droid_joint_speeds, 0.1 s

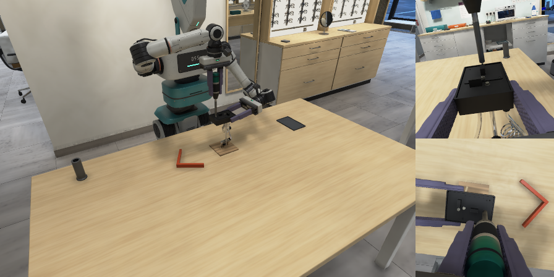R joints 115 22 -87 95 -65 100 81, 405 -55 324, 0 0 -100, -9 -100 0, 34. L joints 21 29 -23 101 -71 72 -67, 413 13 182, -7 -98 -17, -100 7 0, 75. Torso joints 335. Base. Camera 1342 -708 784, -71 46 -53, 56 83 -3

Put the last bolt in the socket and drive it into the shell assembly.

[-0.01, 0.00, 0.00, 0.01, -0.01, -0.01, 0.01, 0.81, 0.00, 0.00, 0.00, 0.00, 0.00, 0.00, 0.00, 0.49, 0.000, 0.000, 0.000, 0.00]
